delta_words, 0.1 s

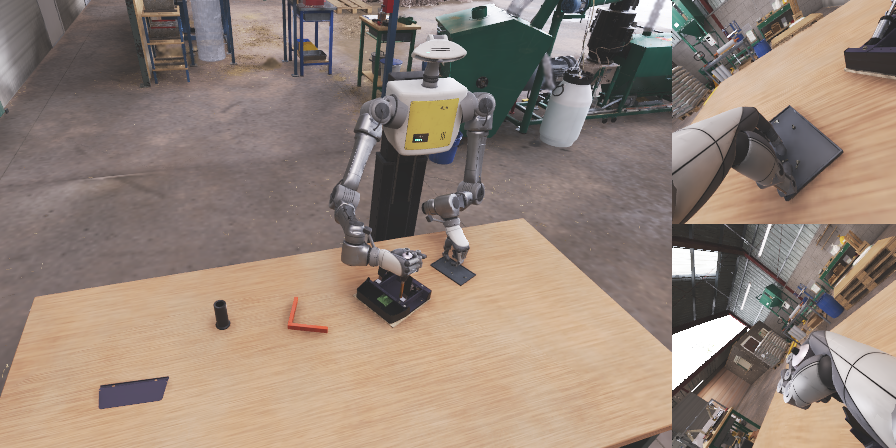R 319 897 1089, 94 -2 35, 35 -3 -94, 0, tips 22 61 116, 21 38 76, 6 37 76, -10 34 69. L 495 1124 1325, -7 100 -4, -50 0 87, 4, tips 17 -36 122, 18 -66 124, 7 -47 80, -11 -43 71. Base. Camera 1892, 2 58 81, 100 -4 0

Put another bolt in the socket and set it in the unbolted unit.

R up 1 tipaway 0t501507496i501508484m500509488r499511489 L down 1 close 1t500499500i500501500m500500500r500499500 B500500500
